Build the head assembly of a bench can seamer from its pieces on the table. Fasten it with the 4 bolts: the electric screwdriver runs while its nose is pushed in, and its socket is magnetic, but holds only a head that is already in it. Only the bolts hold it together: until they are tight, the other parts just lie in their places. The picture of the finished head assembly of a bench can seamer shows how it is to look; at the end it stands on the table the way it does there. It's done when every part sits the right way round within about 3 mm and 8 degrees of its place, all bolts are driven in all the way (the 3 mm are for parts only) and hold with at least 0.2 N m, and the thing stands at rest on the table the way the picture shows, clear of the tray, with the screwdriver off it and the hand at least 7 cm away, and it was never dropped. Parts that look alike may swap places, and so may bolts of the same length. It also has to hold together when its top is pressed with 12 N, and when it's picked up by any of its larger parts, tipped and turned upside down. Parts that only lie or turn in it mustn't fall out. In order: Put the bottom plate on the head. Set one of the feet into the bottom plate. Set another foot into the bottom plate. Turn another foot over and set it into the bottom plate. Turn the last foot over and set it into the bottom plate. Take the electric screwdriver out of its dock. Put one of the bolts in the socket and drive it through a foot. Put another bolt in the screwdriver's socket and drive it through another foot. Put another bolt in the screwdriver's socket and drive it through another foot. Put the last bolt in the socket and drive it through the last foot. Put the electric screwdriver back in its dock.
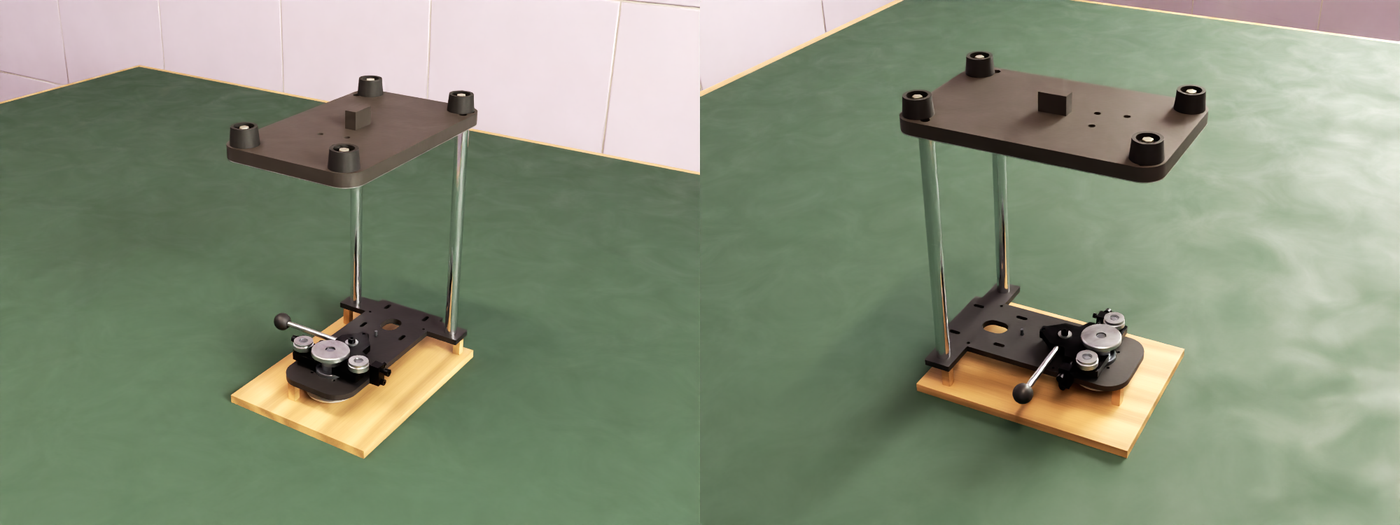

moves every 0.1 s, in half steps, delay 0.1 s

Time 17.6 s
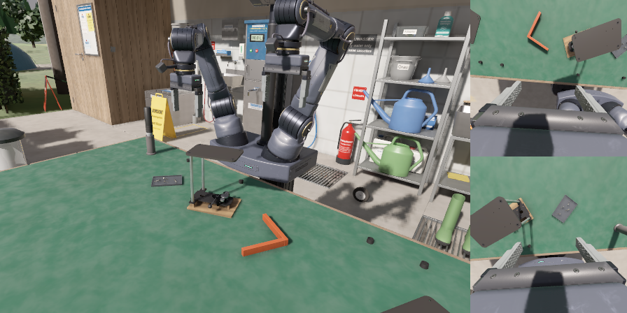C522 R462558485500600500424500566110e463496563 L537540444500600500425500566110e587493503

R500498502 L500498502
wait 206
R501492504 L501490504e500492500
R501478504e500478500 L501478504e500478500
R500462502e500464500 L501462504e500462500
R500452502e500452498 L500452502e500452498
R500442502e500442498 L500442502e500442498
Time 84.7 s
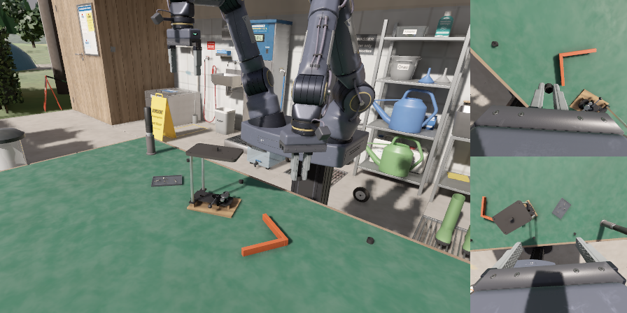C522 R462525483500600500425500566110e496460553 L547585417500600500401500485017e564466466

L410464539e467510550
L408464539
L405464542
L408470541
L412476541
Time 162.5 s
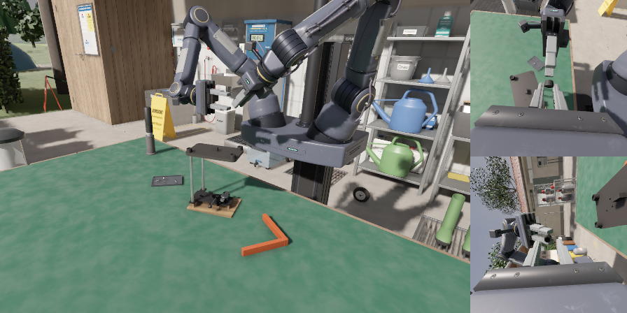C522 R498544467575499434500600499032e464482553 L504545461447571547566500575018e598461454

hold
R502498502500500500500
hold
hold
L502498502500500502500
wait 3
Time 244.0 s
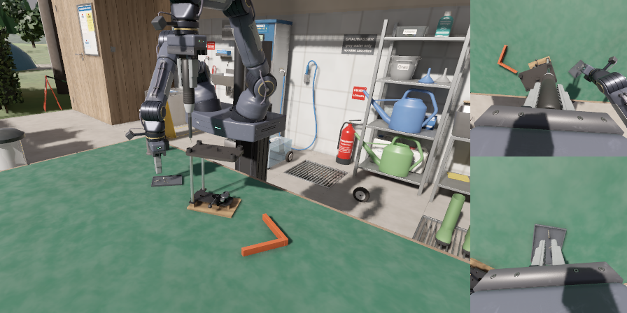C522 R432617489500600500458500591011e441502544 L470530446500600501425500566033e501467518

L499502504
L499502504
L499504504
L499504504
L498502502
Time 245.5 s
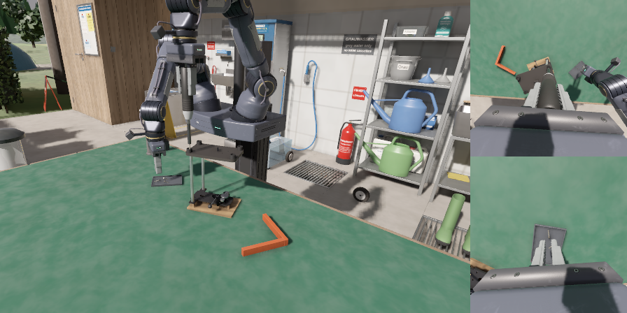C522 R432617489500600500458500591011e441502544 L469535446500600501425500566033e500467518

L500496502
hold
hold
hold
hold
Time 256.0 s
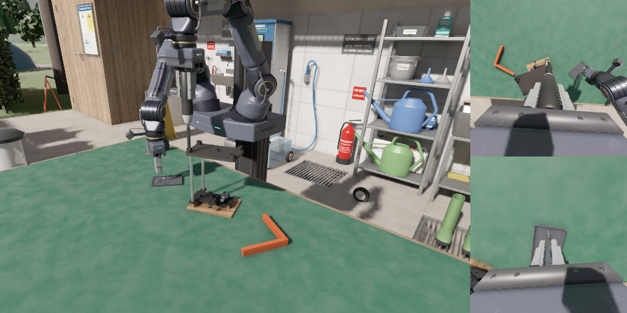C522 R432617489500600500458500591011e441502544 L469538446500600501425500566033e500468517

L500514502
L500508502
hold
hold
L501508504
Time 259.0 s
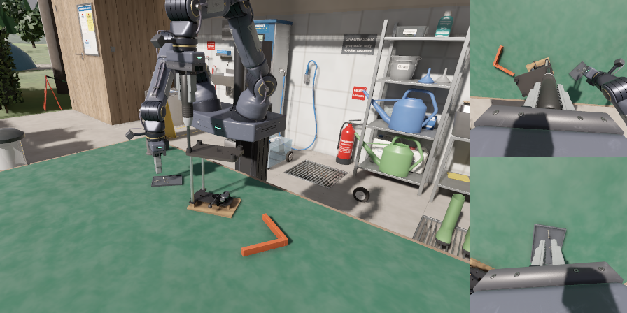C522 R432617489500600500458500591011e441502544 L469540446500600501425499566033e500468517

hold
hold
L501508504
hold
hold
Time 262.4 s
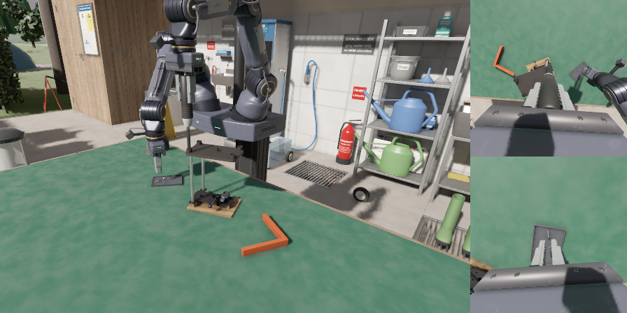C522 R432617489500600500458500591011e441502544 L469541446501600500425500566033e509467512

L500482502
L499470504
L501460504
L501470506
hold
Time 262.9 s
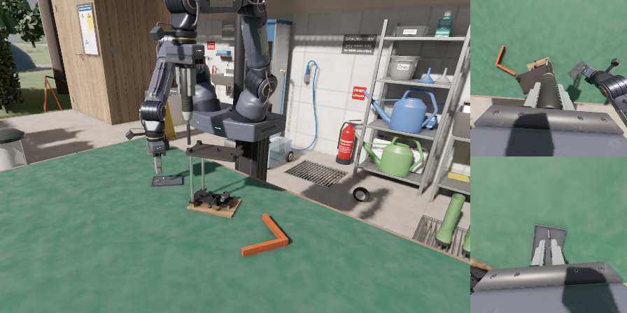C522 R432616489500600500458500591011e441502544 L469535446500600501425500566033e514467509

hold
hold
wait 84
R498512502
R499530504
R499538504500498500500
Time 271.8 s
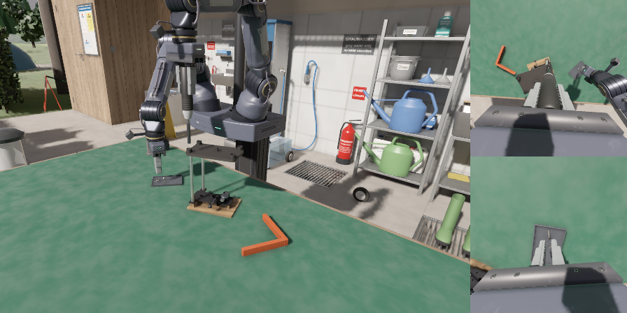C522 R432617489500600500458500591011e441503543 L469535446500600501425500566033e514467510

R498530502
R498522502
R501518504
R501512504
hold
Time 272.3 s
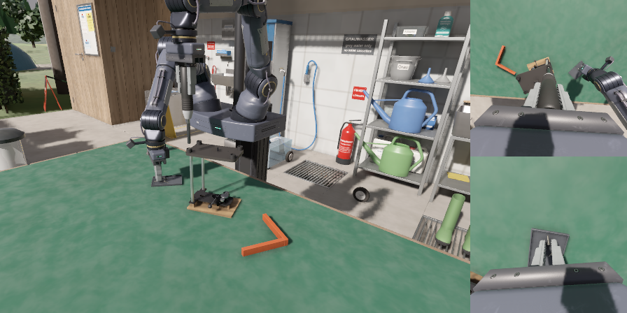C522 R431625489500600500457499590011e440508541 L469535446500600501425500566033e514467510

hold
R500498502498500500496
hold
hold
hold
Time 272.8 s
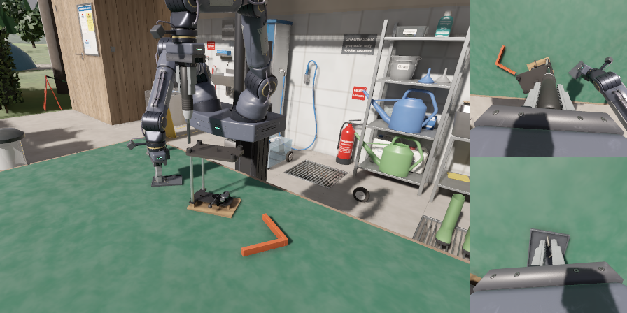C522 R432626490500600500457500590011e440509541 L469535446500600501425500566033e514467510

hold
hold
hold
R503498504500500500497
R507498503
R507498503
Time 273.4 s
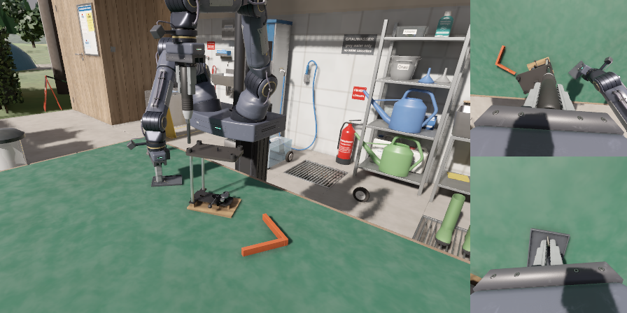C522 R432626490500600500457500590006e440509541 L469535446500600501425500566033e514467510

R503498504500500500505
hold
R500498502
hold
R500498502
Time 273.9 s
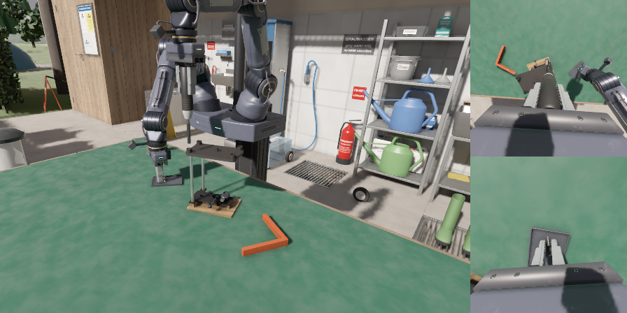C522 R433626490500600500457500590011e441508541 L469535446500600501425500566033e514467510

R496488501
R493476497
R489472496
R487476497
R489484498
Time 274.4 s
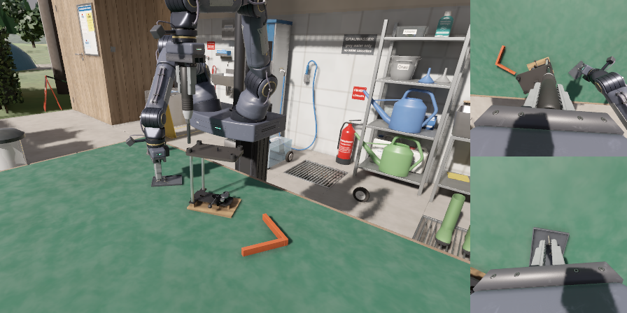C522 R432623489500600500457500590011e440506542 L469535446500600501425500566033e514467510

hold
hold
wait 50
R499500504
R496512503500498500500
R496524503500494500500
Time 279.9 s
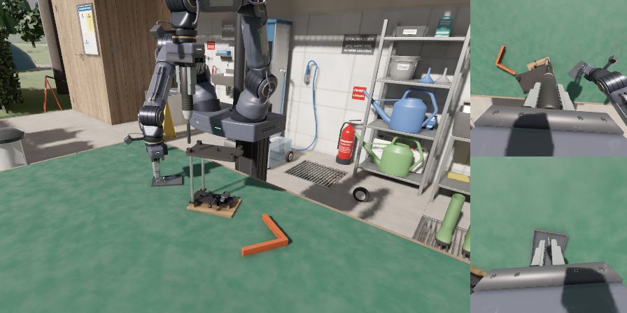C522 R430621488500600500457500590011e440506542 L469535446500600501425500566033e514467510

R496526503
R499520504
R499512504
hold
R498500502500500500489
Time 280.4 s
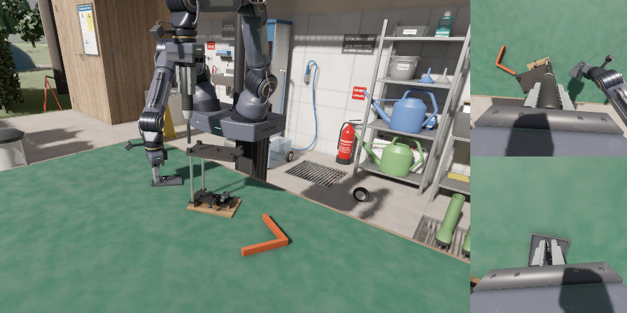C522 R430626489500600500455500589011e439510541 L469535446500600501425500566033e514467510

hold
L498496502
hold
hold
hold
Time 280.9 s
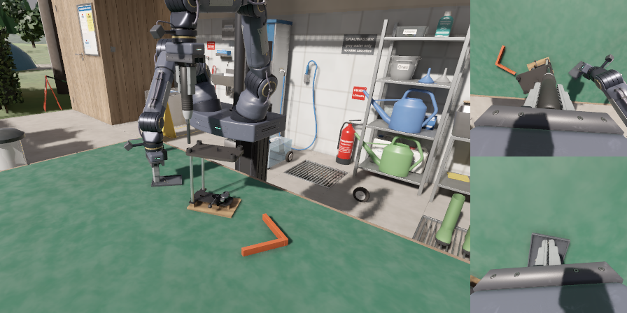C522 R430626488500600500455500589002e439510541 L469535446500600501425500566033e514467509

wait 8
R501492504500502498500 L498492511500500502500
R502470508498510492500 L494482528503500505500
R505448515497522484500 L487476554508500511500
R508438531497538474500 L478488582515500515500
R509442543495548466500 L472506602519500523500
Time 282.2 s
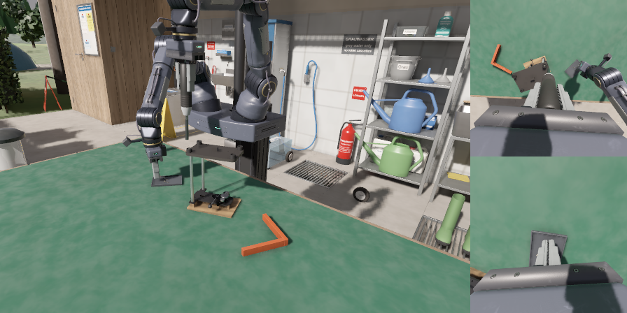C522 R430621490505600499462503592002e436505543 L468533451496600504425495566033e517465512

R507450552496554460500 L470522610522500526500
R506460558496554460500 L475530607521500524500
R504468560496556460500 L474538603523500524500
R502470561494556460500 L474544599523500524500
R501472563494554460500 L477554595524500526500
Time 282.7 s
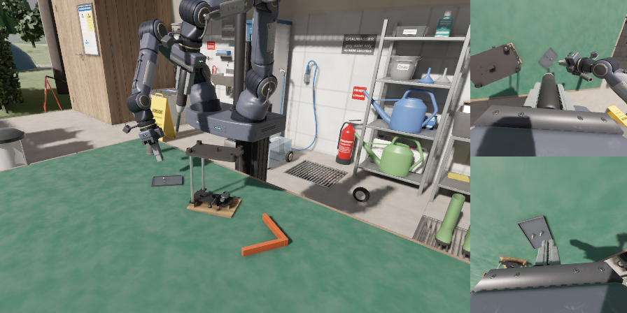C522 R432609503534593486510511599002e417492559 L460539477476595522429468563033e528461518

R501472565494554460500 L481566588522500526500
R506470560496552462500 L487576568521500524500
R509466551497548466500 L491582553521500522500
R513466532497534474500 L494570530516500517500
R514470518496524482500 L497552515511500514500
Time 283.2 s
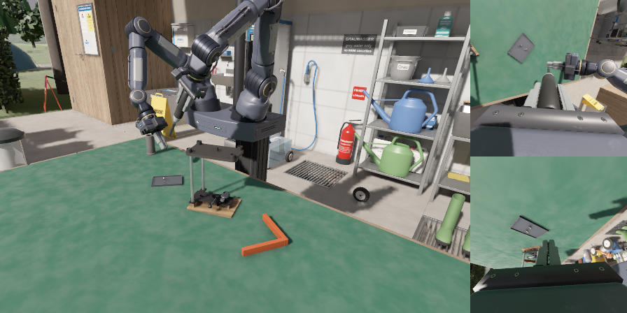C522 R433602517550578461557504582002e396490582 L455557497457581539439442554033e529462515

R510480508 L501526504
hold
hold
hold
hold
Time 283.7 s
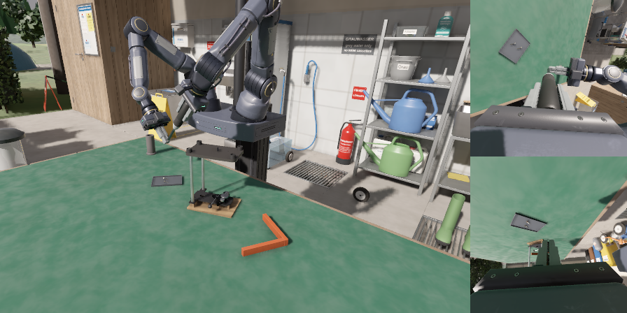C522 R434597520551573455566500575002e392490589 L455564499452577543443436551033e527465510

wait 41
R501498496
R502494489
R503490485
R503490487
R503490493
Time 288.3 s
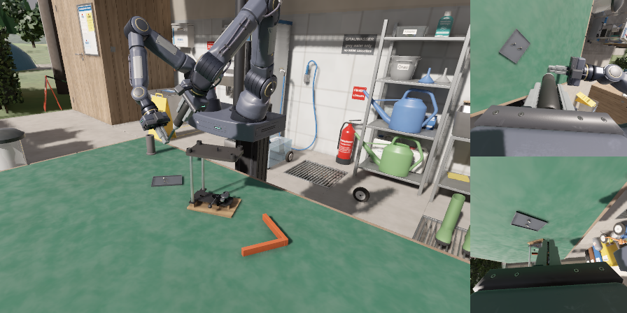C522 R435597518551573455566500575002e393490587 L455564499452577543443436551033e527465510

R506490499
R504492501
R504494499
L500498502
hold
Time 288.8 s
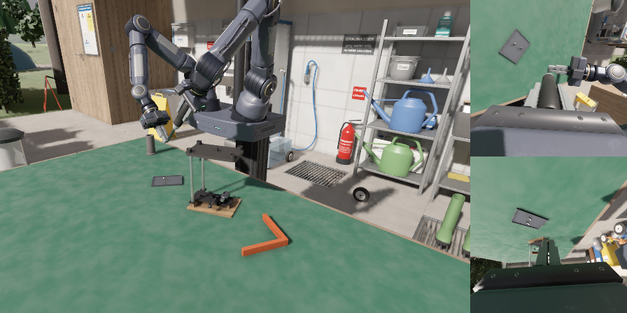C522 R435595516551573455566500575002e395488587 L455564499452577543443436551033e527465510

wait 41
R503500504
R499502506
hold
hold
R502498500
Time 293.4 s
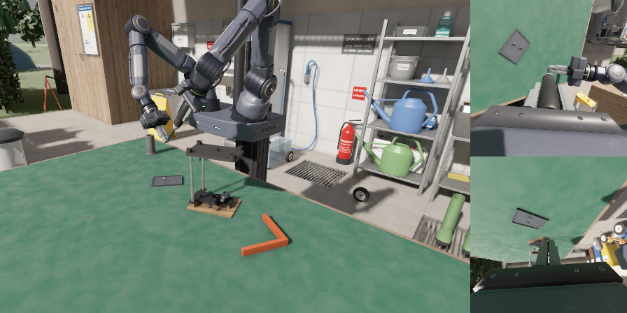C522 R435595517551573455566500575002e394489587 L455564499452577543443436551033e527465510

R504496499
R504496499
hold
hold
hold
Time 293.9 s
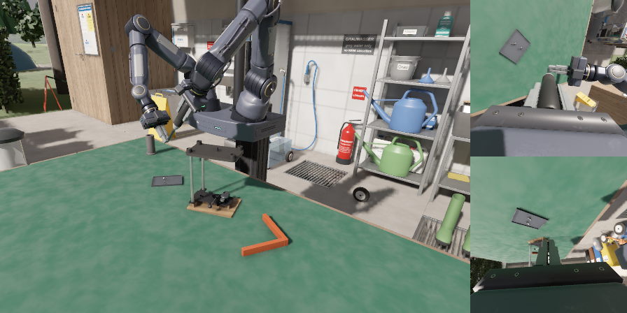C522 R435595516551573455566500575002e395488587 L455564499452577543443436551033e527465510

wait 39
R502496500
R506492499
R507488496
hold
R506492499
hold
hold
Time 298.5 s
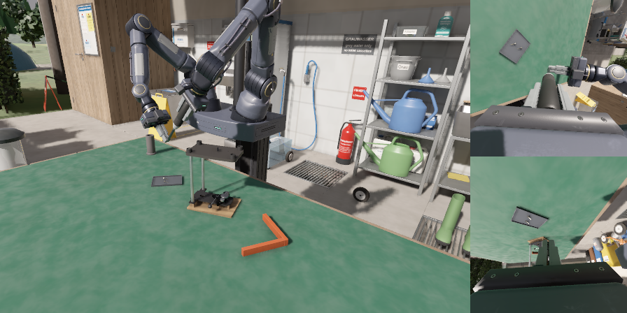C522 R436594516551574455566500575002e396487586 L455564498452576543443435551033e527465510

R500496502
R500498502
R500498502
hold
hold
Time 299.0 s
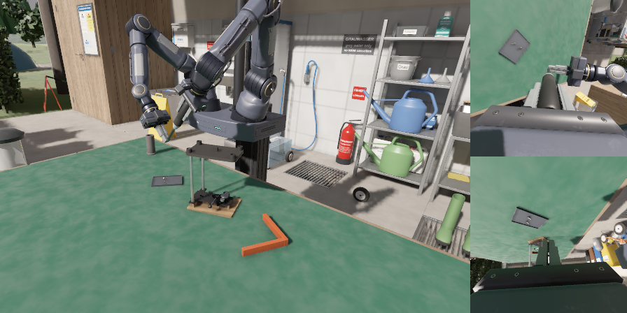C522 R435595516551573455566500575002e395488587 L455564499452576543443435551033e527465510

hold
hold
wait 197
R505492497
R507490496
hold
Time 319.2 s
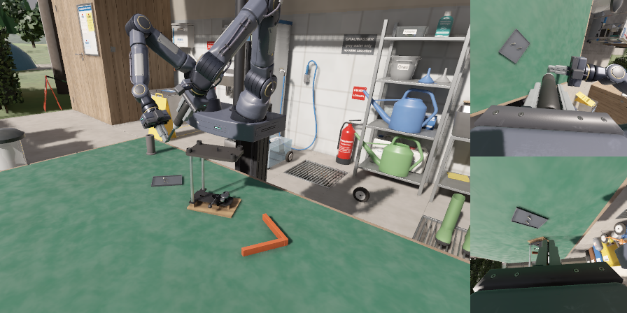C522 R436594516551574455566500575002e396488586 L455564499452576543443435551033e527465510

hold
hold
hold
R500498502
R500500502
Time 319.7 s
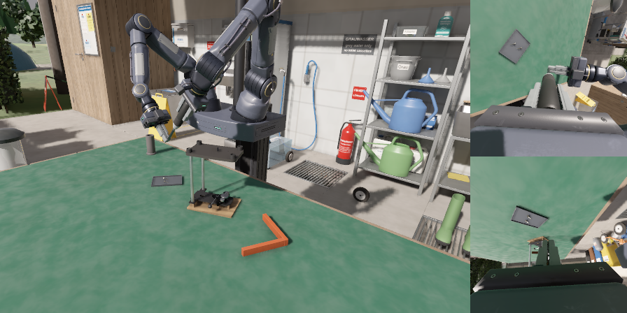C522 R436594516551574455566500575002e396487586 L455564499452576543443435551033e527465510

R500498502
hold
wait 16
L501500504500500500500
hold
hold
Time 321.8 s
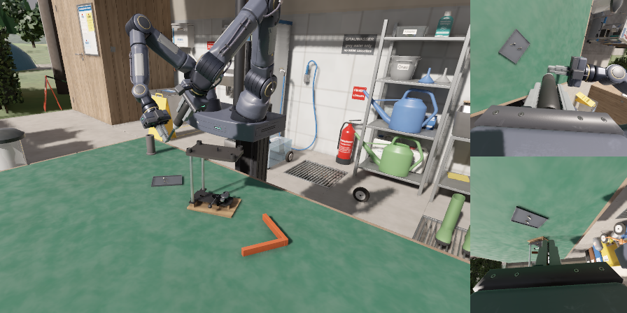C522 R436594516551573455566500575002e396487586 L455564499452576543443435551033e527465510

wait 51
R502498502500500498514
R502498502500500498509
hold
hold
L500498502
hold
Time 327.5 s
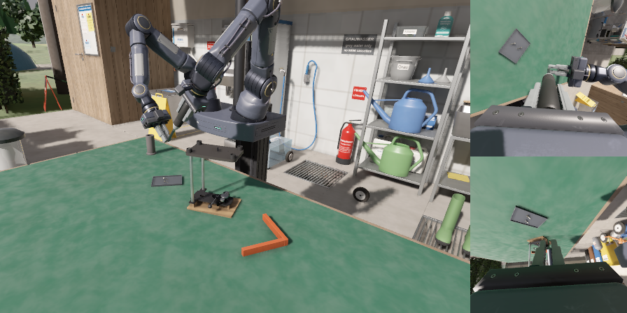C522 R436594516552573455566500575011e396488586 L455564499452576543443436551033e527465510

R498500502
R497500505
R493498507
R488494513
R488492513
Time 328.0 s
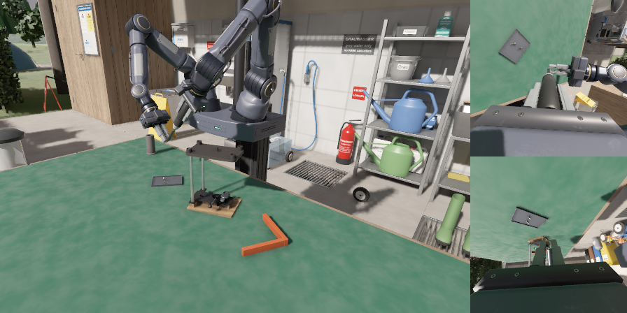C522 R435594517552573455566500575011e395488587 L455564499452576543443436551033e527465510

R494494509
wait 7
R500498502
hold
hold
hold
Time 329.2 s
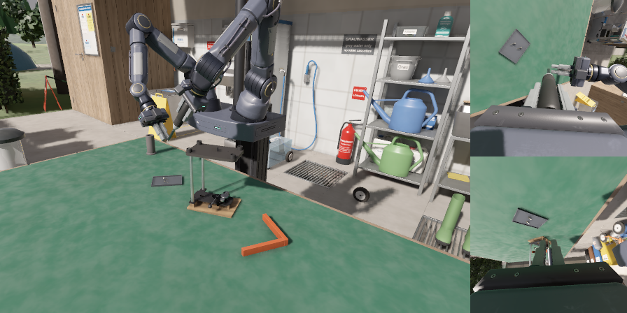C522 R434593518552573455566500575011e395486589 L455564499452576543443436551033e527465510

hold
hold
hold
hold
hold
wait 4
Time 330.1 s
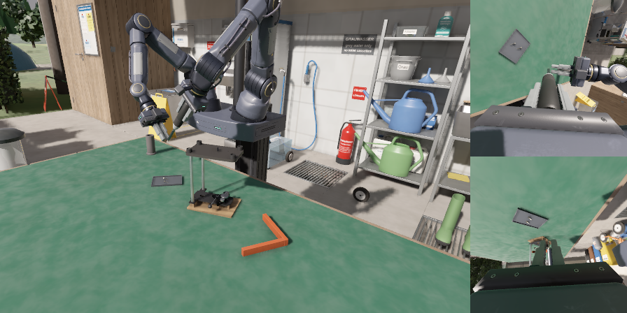C522 R434593518552573455566500575011e395486589 L455564499452576543443436551033e527465510

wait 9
R500498500498498500500 L504494499
R499492496493484504500 L518478488497500496500
R498488490489468508500 L535462472492500491500
R501494487484452511500 L552450457487500486500
R507502484480440512500 L564446446484500481500
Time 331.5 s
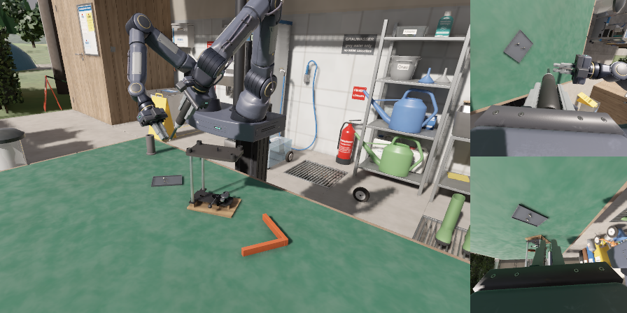C522 R433592517555572458557505582011e396486588 L458561496454579541441439552033e530464513

R509508486478436513500 L569442441481500479500
R509510486478436513500 L573440438481500477500
R509510486478436513500 L573440438481500477500
R511510485479436515500 L571442440481500477500
R511512485477436515500 L573444440479500478500
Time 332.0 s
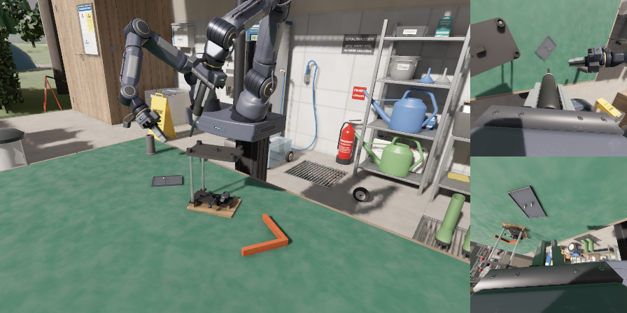C522 R435594513564573478504526597011e396493578 L476547481471592527431460561033e538460521

R509512486476436513500 L573444440479500480500
R507512486478438513500 L573448440481500479500
R507512484479438515500 L575450440481500477500
R505512485479436515500 L577452437481500477500
R505514485479436515500 L572458442484500481500
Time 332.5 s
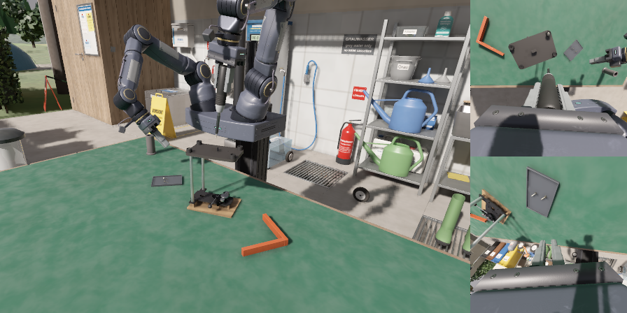C522 R437598509562579499449541575011e400500568 L495533464490599511426485565033e542459524

R503514485478438513500 L556480456489500486500
R503514487478438513500 L537498472492500491500
R501514485478438513500 L518502488
R503514483479438515500
R501514484479438515500
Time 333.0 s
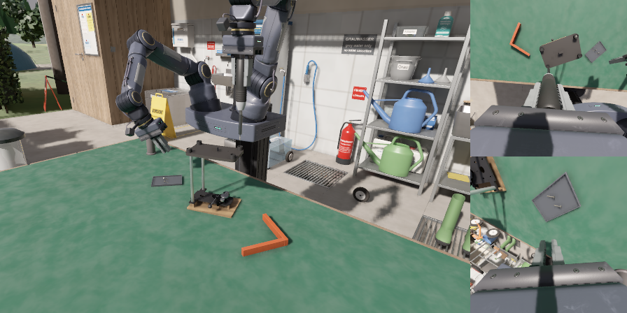C522 R438602504547587515413543525011e406505559 L508529454500600501425499566033e542460523

R501514484479436515500
R501516484478436513500
R501518484478436513500
R501518484476438513500
R501518484477438515500
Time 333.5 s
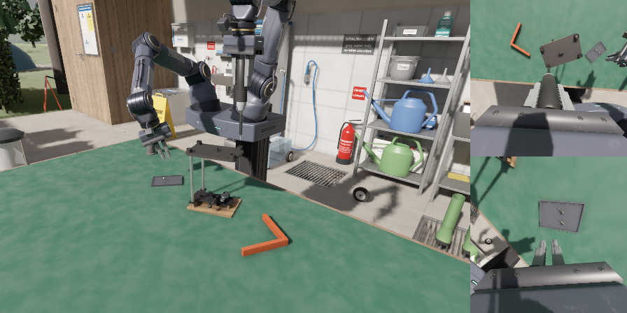C522 R438606499526595519411531466011e413507553 L508529454500600501425499566033e542460523

R501520485479436515500
R501520484479436515500
R499520486478440513500e505502495
R500522488478442513500
R498526492484456510500
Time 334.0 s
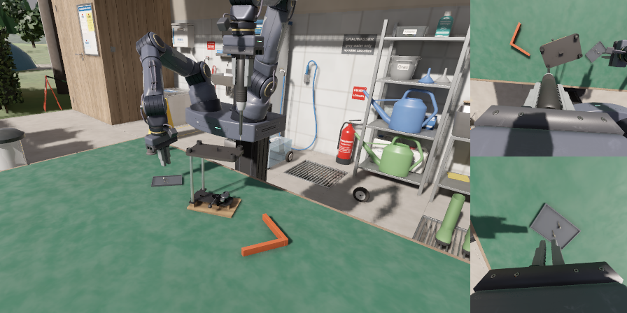C522 R438612494506599508442511419011e417507550 L508529454500600501425499566033e542460523

R501526496489470506500
R500516498
R500506500498496500500
hold
hold
